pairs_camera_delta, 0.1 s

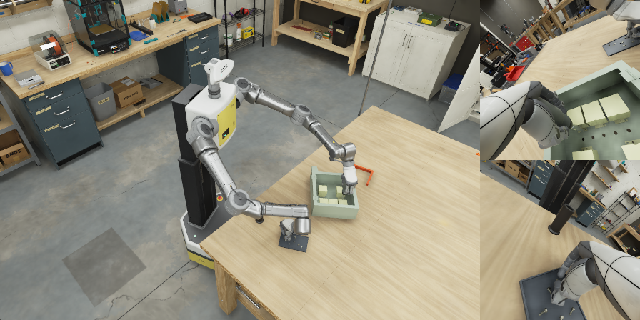R 245 409 1835, 1 74 68, -41 -61 67, 0, tips 18 38 122, 19 63 124, 7 47 80, -11 43 72. L 591 166 1909, 4 69 73, -18 -71 68, 22, tips 15 -31 133, 27 -69 134, 7 -69 134, -11 -46 61. Base. Camera 1554, -1 -74 -68

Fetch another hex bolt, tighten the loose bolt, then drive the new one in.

R: position x=+0 y=+2 z=+2 rotation rx=-0.1 ry=+0.1 rz=-0.1 grip=+2 thumb thumb_x=+0 thumb_y=+0 thumb_z=+0 index index_x=-1 index_y=+4 index_z=+3 middle middle_x=+0 middle_y=+0 middle_z=+0 ring ring_x=+0 ring_y=+0 ring_z=+0 | L: position x=+0 y=+0 z=-1 rotation rx=+0.2 ry=+0.1 rz=+0.0 grip=-15 thumb thumb_x=-6 thumb_y=-35 thumb_z=-15 index index_x=-3 index_y=+15 index_z=-6 middle middle_x=-1 middle_y=+14 middle_z=-7 ring ring_x=+0 ring_y=+1 ring_z=+0 | base forward=+0 left=+0 turn_left=+0.0
